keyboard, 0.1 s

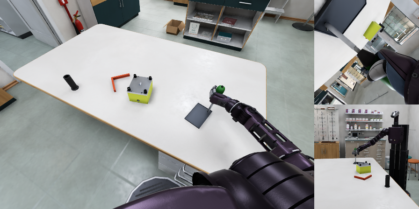R 294 498 448, 11 13 99, -99 10 10, 0, tips 13 34 101, 17 37 104, 4 32 102, -10 38 102, -24 41 91. Base. Head -18 54. Camera 1396, 0 81 59, 100 0 0

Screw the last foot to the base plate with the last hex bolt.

> r1
